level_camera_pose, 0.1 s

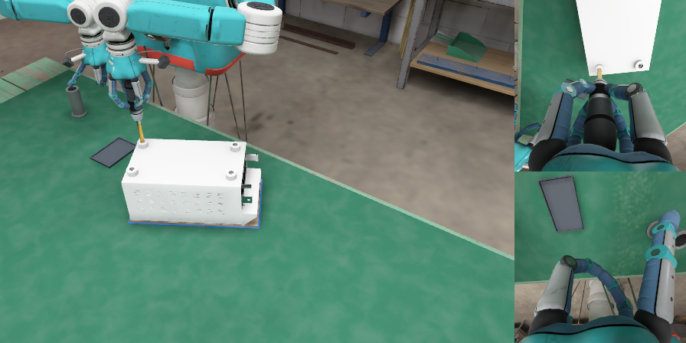R -434 692 1165, 1 100 0, -10 0 100, 0, tips 0 -5 111, 91 0 113, 0 5 110, -94 0 111. L -282 588 913, 2 100 -1, 59 -2 -81, 22, tips 0 17 122, 18 0 122, 0 -18 122, -17 0 122. Base. Camera 848, 0 66 75, 100 0 0
R392673541501600500490500600000t500500500i500500500m500500500r500500500 L430647478502600499559498419022t500500500i500500500m500500500r500500500 B500500500

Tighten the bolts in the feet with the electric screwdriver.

R391673541i504500497 L430648478502600499559498419007t500474483i463500470m502535474r535500474
